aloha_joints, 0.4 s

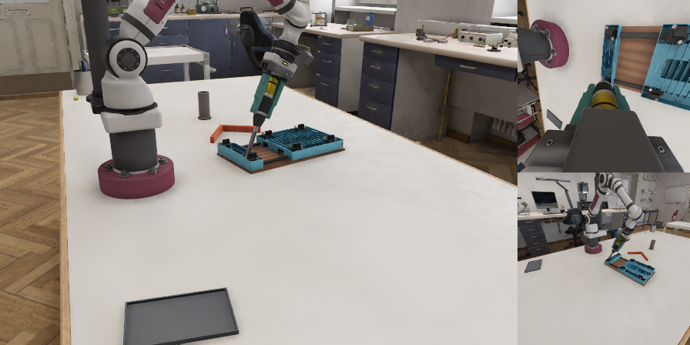R joints -5 35 97 -31 90 -120, 317 11 900, -44 -11 -89, 88 17 -45, 33. Camera -106 -1009 1186, 35 86 -38, 93 -38 0
[-0.092, 0.605, 1.688, -0.539, 1.564, -2.102, 0.42]

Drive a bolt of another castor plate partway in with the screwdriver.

[-0.061, 0.478, 1.778, -0.488, 1.495, -2.123, 0.01]
